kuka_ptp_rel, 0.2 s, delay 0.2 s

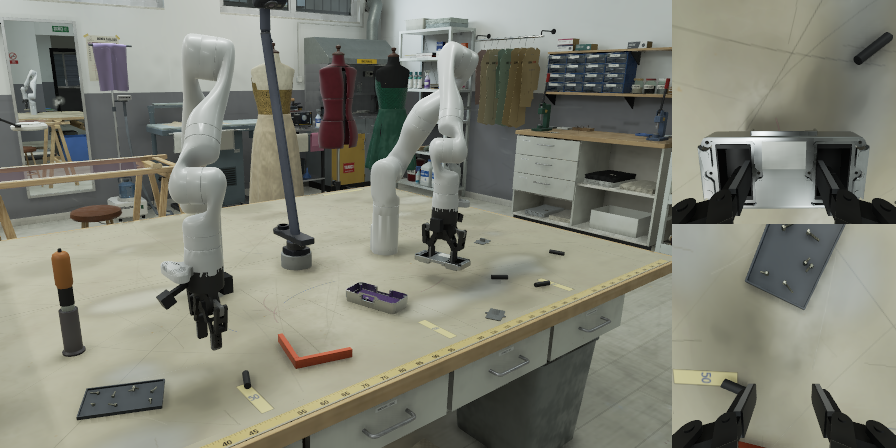R joints -12 33 15 107 -13 41 -53, 462 -494 90, 0 0 -100, -100 -6 0, 58. L joints -24 32 -46 125 39 38 26, 381 275 88, 0 0 -100, 97 23 0, 63. Camera 1424 -866 599, -78 56 -27, 58 81 0

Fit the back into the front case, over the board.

R: PTP_REL {A1 3.27, A2 2.74, A3 1.74, A4 -1.85, A5 -2.96, A6 0.17, A7 -8.62}
L: PTP_REL {A1 8.23, A2 0.98, A3 0.70, A4 -2.97, A5 -0.58, A6 1.65, A7 -6.98}
L: GRIP(53.1)
